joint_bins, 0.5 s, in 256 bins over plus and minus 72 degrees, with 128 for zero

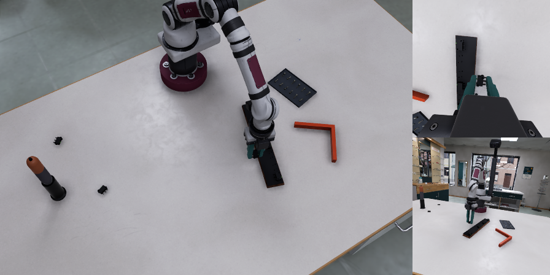R joints -3 43 95 -15 49 9, 435 16 58, -1 -1 -100, -32 -95 2, 23. Camera 888 -409 1184, -44 25 -86, 50 86 -1

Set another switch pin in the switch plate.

118 136 119 128 129 138 65
